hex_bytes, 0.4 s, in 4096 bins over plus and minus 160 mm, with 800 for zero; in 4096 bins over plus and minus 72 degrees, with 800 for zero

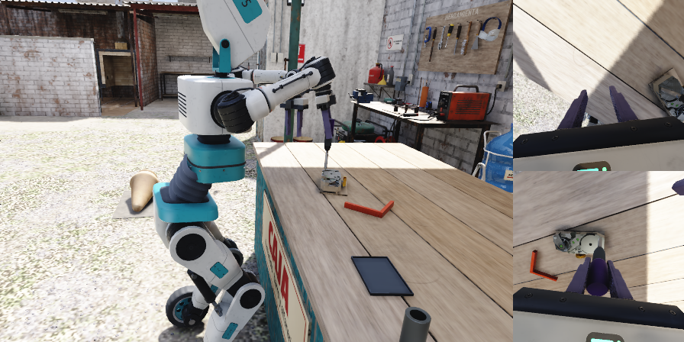R 314 280 1377, 23 97 -8, 34 0 94, 36. L 185 316 1560, 5 100 2, 75 -3 -66, 50. Base. Camera 479, 1 31 95, 100 -3 0

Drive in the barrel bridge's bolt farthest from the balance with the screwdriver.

7F980E82E800800800CC48008008008008008009C3800800800
